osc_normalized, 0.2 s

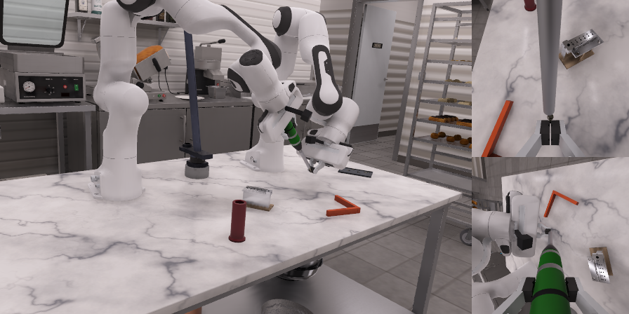R 468 26 1039, 1 64 -77, 16 -76 -63, 35. L 468 167 889, 0 -61 -79, -100 0 0, 2. Camera 1328 -910 1257, -74 62 -25, 63 77 6

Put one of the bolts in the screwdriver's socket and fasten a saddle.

[0.000, 0.001, 0.005, 0.000, 0.000, 0.000, 0.99, 0.002, -0.015, 0.021, 0.000, 0.000, 0.000, 1.00]
